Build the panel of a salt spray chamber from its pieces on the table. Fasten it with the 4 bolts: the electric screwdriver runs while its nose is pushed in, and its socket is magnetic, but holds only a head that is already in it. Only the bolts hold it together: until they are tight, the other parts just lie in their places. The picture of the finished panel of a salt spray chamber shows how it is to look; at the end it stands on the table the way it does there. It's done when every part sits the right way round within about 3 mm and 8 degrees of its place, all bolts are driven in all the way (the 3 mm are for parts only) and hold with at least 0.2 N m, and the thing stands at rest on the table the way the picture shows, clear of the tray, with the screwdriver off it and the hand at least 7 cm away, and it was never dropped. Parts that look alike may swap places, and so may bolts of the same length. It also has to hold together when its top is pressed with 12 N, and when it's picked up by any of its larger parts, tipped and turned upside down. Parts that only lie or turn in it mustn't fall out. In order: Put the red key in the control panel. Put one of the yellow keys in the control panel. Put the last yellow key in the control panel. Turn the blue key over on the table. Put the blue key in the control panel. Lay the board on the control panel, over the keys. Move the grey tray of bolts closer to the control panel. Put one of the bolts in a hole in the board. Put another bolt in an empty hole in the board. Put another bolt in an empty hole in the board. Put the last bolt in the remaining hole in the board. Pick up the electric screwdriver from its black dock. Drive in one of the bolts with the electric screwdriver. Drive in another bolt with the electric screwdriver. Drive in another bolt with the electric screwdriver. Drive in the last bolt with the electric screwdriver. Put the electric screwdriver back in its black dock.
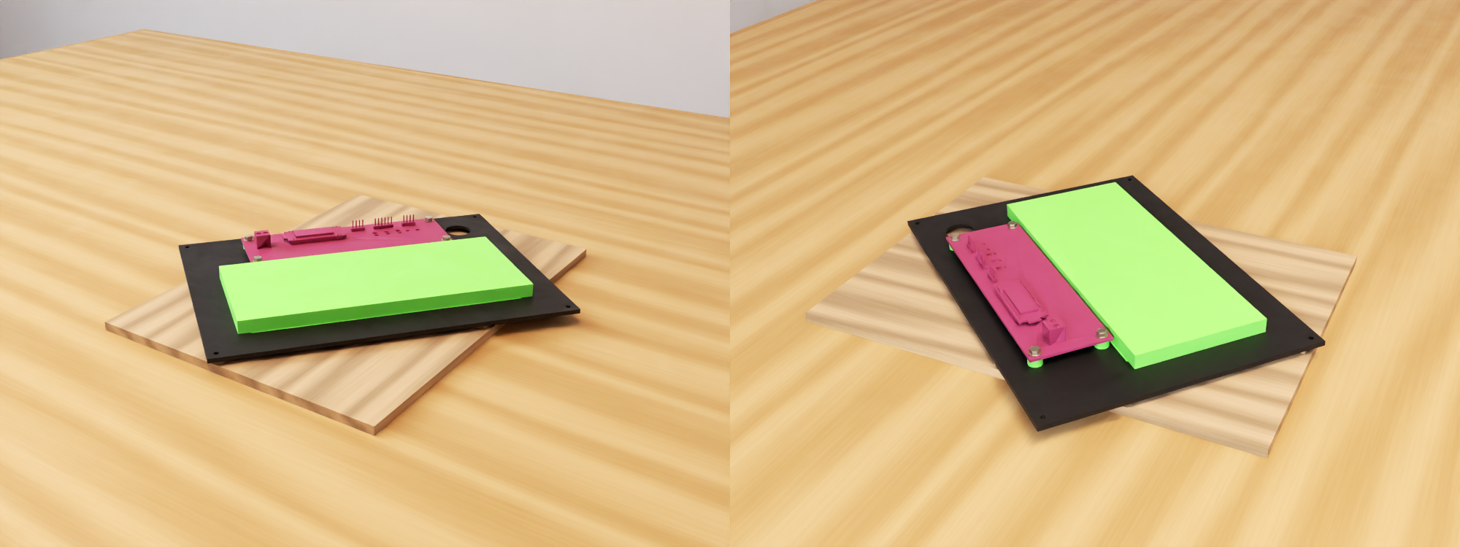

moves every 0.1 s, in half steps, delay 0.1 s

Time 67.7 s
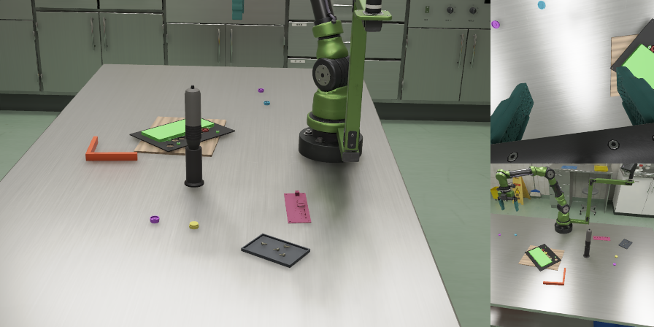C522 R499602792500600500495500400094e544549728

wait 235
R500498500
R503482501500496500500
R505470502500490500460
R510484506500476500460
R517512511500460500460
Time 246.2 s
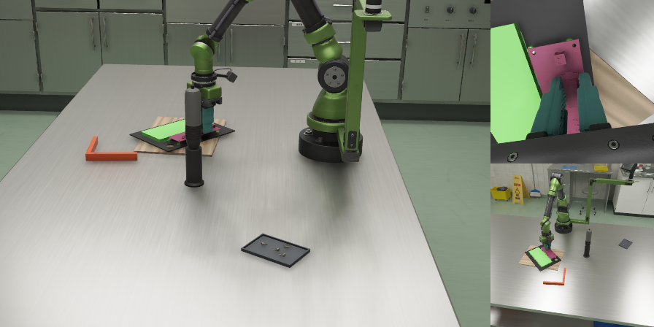C522 R476668725500600501568501427017e525552711

R497508504
hold
hold
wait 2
Re503500505
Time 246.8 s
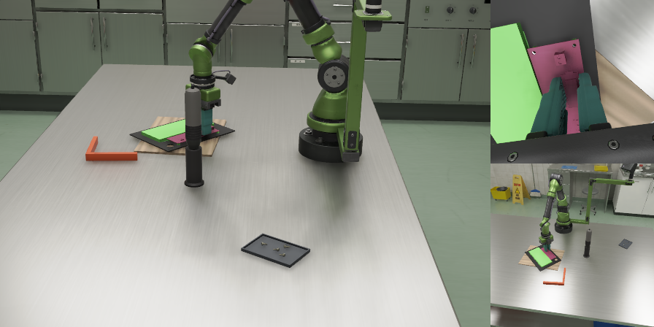C522 R475670726500600501568501427017e524553711

hold
hold
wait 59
R502500499
R502498499
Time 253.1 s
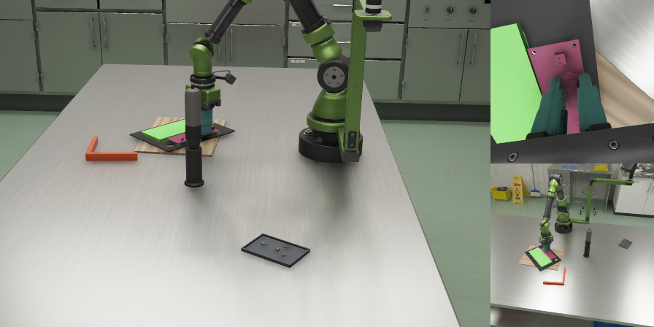C522 R475670726500600501568501427017e524553712

hold
hold
hold
R500500500500500500509
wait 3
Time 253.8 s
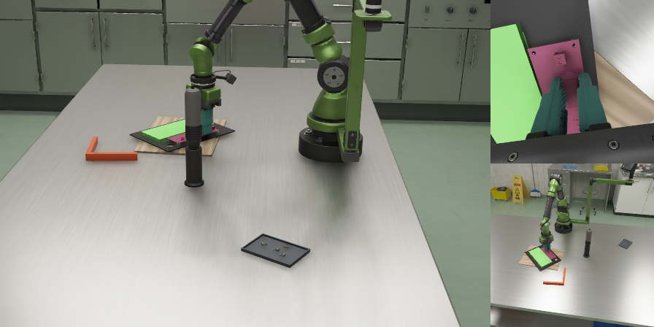C522 R476670726500600501568501427017e524553712

hold
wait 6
Re504500512
hold
hold
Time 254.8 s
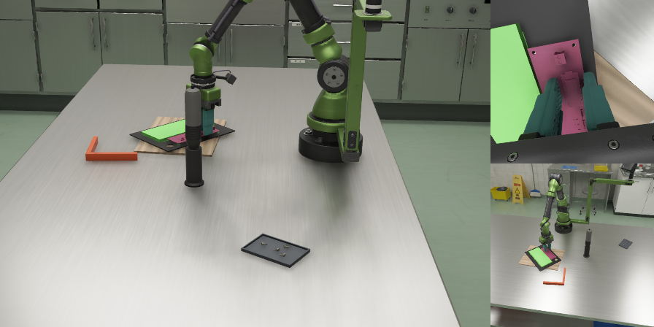C522 R476670726500600501568501427026e524553713

hold
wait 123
R501494497
R503476492
R504460478499500503506
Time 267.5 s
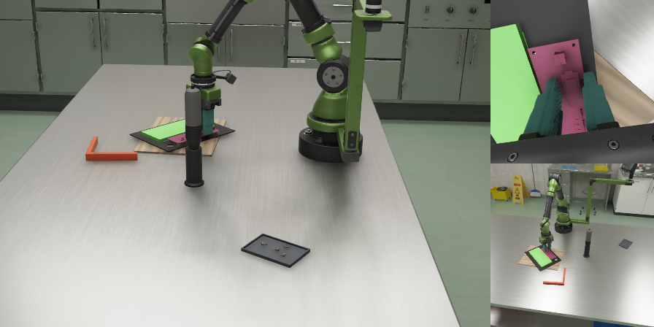C522 R476670726500600501568501427026e525553713

R506458447497498504500
R510466420
R513478403496498502500
R515488395496496502500
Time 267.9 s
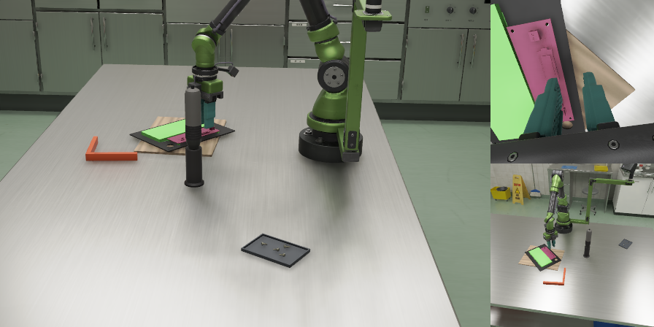C522 R477662718498600500569501427026e533549709

R520492395496496505500
R524494395496496505500
R532496398495496503500
R538496399493496504500
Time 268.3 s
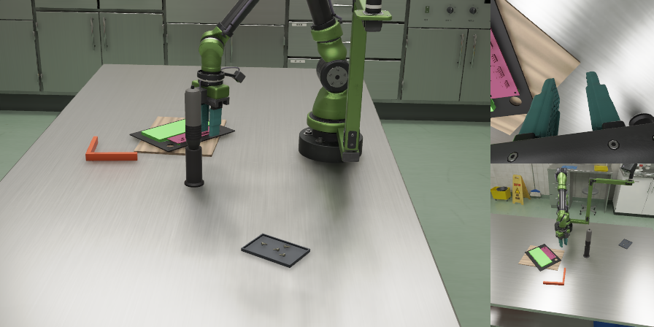C522 R481659693495600497571501429032e538547703

R541498402493496504500
R541500402495496503500
R544500403494496505500
R545500404494496505500
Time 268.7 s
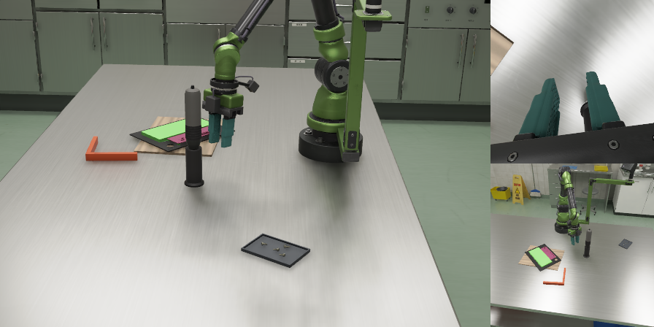C522 R488659674493600493572500431032e542546699

R545500404493494504500
R543502401493494504500
R540504400493496504500
R535504398493496504500
